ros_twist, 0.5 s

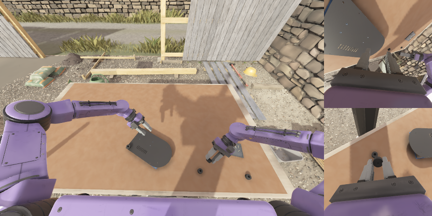R 310 -267 110, -43 52 -74, 47 83 31, 28. L 458 105 140, -28 -63 -72, 22 -78 59, 44. Base. Camera 127 2 769, 64 1 -77, 2 -100 0

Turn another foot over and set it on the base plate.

right_twist: {linear: {x: 0.107, y: 0.109, z: 0.039}, angular: {x: 0.62, y: 0.40, z: -0.63}}
right_gripper: {position: 0.018}
left_twist: {linear: {x: 0.061, y: -0.182, z: 0.029}, angular: {x: -0.34, y: 1.09, z: 0.55}}
left_gripper: {position: 0.044}
cmd_vel: {linear: {x: 0.000, y: 0.000}, angular: {z: 0.000}}
